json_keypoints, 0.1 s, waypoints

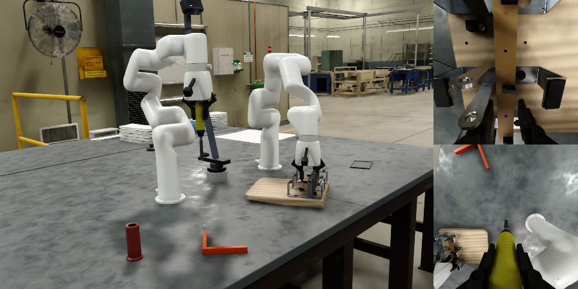R 261 -321 373, 2 -1 -100, -90 -43 -1, 33. L 447 101 74, 0 -1 -100, -90 -43 0, 37. Camera 1361 -1286 538, -71 68 -19, 69 72 -4
{"right": {"points": [259.0, -319.1, 493.1, 284.9, -309.5, 373.4, 237.3, -332.2, 372.9]}, "left": {"points": [446.5, 102.1, 194.4, 421.1, 88.5, 74.5, 472.8, 112.8, 74.4]}}

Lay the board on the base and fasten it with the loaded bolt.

{"right": {"points": [277.0, -316.1, 498.1, 287.7, -312.7, 378.2, 269.7, -321.3, 378.0]}, "left": {"points": [446.5, 102.2, 214.4, 421.1, 88.5, 94.5, 472.8, 112.8, 94.4]}}
